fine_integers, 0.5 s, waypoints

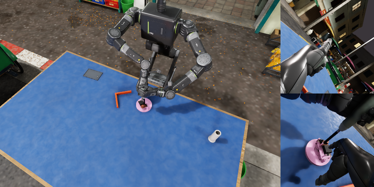R 523 107 67, 10 3 -99, 97 22 10, 69, tips 15 -10 123, 15 104 124, 6 44 74, -10 40 66, -21 39 59. L 584 89 244, -18 -96 20, -98 16 -11, 0, tips 66 -95 79, 21 -45 85, 5 -37 77, -11 -34 72, -29 -44 73. Base. Camera 1176 413 1065, -52 -27 -81, -45 89 -1
52330,10668,6700,19185,24148,1324,6919,1501,-1040,12332,1525,10381,12436,602,4378,7439,-966,4025,6562,-2133,3913,5947,58403,8897,24379,8843,-12017,12419,0,6578,-9508,7882,2136,-4493,8462,531,-3658,7659,-1095,-3380,7215,-2875,-4387,7336,0,0,0

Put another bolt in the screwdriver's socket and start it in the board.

52316,10634,6783,19186,24149,1330,6881,1520,-970,12378,1547,10392,12449,580,4306,7443,-967,4028,6575,-2109,3918,5930,58474,8758,24230,8834,-12009,12427,0,6384,-9564,7968,2143,-4482,8018,530,-3761,7068,-1123,-3612,6854,-2881,-4391,7205,-6,-10,1
